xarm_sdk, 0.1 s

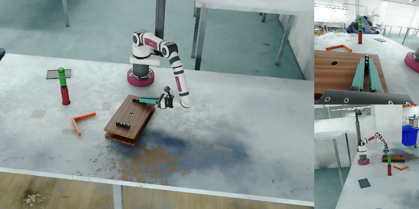R 325 54 92, -20 -96 -18, -98 20 -3, 10. Camera 1758 244 1191, -79 -6 -62, -11 99 4
arm.set_servo_cartesian([324.7, 54.0, 92.4, -171.6, -79.6, -110.1])
arm.set_gripper_position(107)

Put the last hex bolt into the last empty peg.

arm.set_servo_cartesian([324.7, 54.0, 92.5, -171.7, -79.5, -110.0])
